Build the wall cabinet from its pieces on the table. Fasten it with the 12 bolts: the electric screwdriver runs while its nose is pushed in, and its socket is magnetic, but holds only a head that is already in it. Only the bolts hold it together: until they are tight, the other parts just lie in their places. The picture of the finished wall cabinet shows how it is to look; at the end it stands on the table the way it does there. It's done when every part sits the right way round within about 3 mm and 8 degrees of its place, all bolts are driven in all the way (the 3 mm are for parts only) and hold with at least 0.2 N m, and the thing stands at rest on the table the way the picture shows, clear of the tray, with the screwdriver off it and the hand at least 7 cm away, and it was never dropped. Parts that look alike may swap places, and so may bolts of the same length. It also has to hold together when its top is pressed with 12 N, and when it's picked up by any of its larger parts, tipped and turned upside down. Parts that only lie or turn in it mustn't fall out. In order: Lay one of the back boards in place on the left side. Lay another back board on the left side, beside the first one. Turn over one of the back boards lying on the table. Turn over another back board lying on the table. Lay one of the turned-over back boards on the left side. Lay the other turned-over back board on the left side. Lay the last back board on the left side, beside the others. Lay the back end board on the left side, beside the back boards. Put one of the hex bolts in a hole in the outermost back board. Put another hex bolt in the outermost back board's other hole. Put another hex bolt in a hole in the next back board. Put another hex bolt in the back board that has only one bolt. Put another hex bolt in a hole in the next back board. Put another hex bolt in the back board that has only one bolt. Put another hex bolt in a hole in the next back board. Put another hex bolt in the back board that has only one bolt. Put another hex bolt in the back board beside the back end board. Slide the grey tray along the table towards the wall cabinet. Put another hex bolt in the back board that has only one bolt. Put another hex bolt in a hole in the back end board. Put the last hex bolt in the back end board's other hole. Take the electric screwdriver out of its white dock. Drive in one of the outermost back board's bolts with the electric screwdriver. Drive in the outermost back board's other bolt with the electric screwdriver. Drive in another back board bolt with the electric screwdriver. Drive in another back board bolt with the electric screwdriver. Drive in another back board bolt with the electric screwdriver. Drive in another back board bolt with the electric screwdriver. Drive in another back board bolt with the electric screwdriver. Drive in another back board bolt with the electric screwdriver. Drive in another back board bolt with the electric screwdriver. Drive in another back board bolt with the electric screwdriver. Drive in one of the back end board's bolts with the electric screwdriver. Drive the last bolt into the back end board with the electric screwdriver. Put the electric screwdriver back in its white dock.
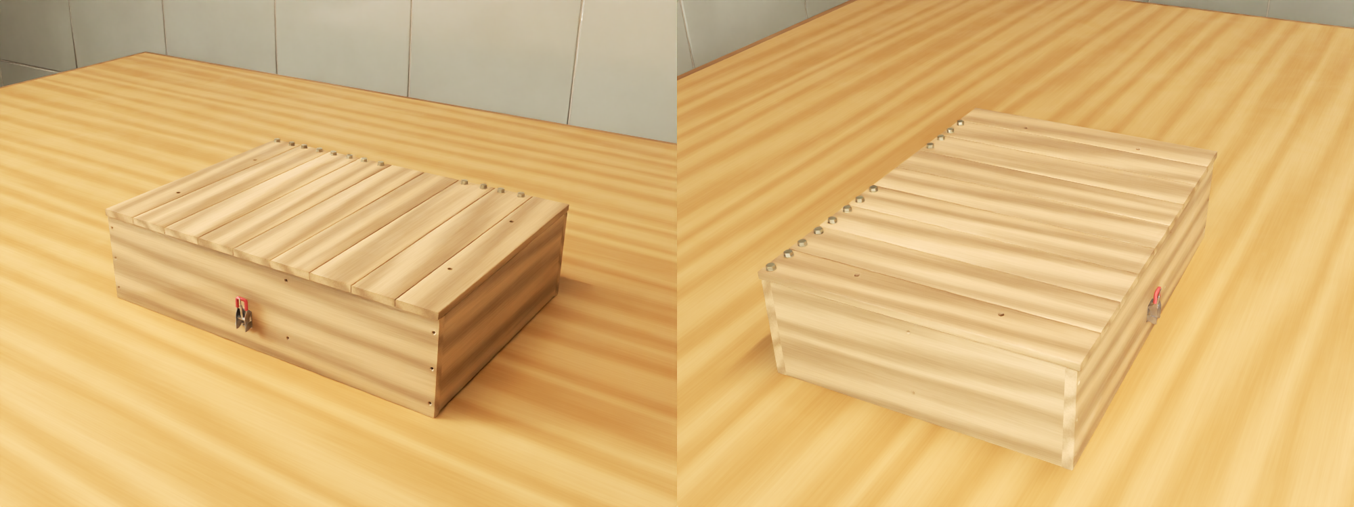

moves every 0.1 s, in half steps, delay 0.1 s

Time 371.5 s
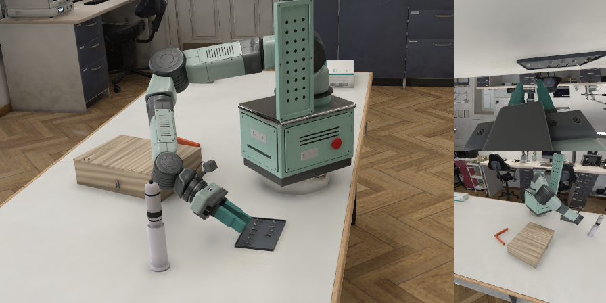C521 R502677587579548463537512592028e456603677

R500516498
hold
hold
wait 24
R500500500500500500485
R502504500
